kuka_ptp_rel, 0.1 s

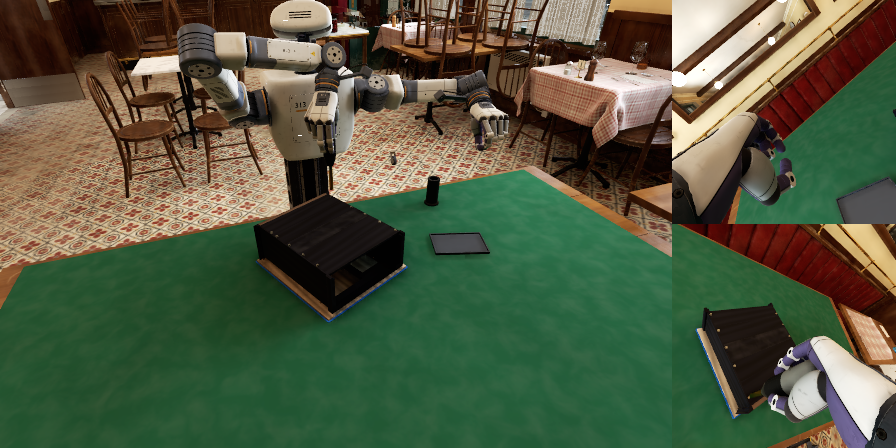R joints 132 18 -96 118 100 -100 127, 405 -30 1036, -1 3 -100, 85 -53 -2, 26, tips 16 23 124, 24 62 125, 7 65 125, -10 43 56, -22 42 51. L joints 57 84 -41 120 69 -43 28, 560 339 1022, 49 -13 -86, -83 23 -50, 2, tips 18 -35 107, 18 -60 108, 6 -43 74, -10 -41 66, -21 -39 59. Torso joints 563. Base. Camera 1362 -283 1441, -81 22 -55, 29 96 -4

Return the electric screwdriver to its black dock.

R: PTP_REL {A1 1.77, A2 0.08, A3 -0.37, A4 -0.97, A5 1.37, A6 0.31, A7 -1.35}
R: GRIP(10.8)
L: PTP_REL {A1 0.09, A2 -0.14, A3 0.04, A4 -0.09, A5 0.04, A6 -0.17, A7 -0.08}
L: GRIP(2.4)
